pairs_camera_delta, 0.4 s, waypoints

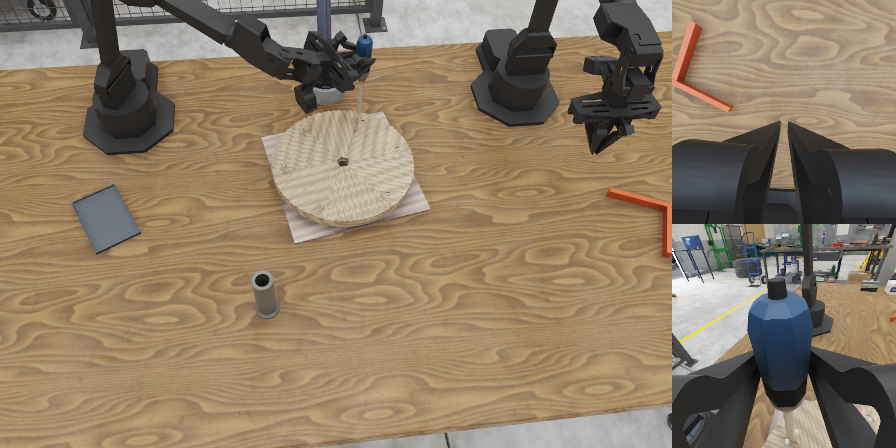R 60 -339 1134, 79 -22 58, 53 72 -45, 31. L 488 -145 1046, -1 62 78, -99 8 -7, 6. Camera 1744, 2 -55 -84

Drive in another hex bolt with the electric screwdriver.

R: position x=-4 y=+3 z=+6 rotation rx=-0.2 ry=+0.0 rz=+0.0 grip=-10 | L: position x=+0 y=+0 z=+0 rotation rx=+0.1 ry=-0.1 rz=+0.0 grip=+1
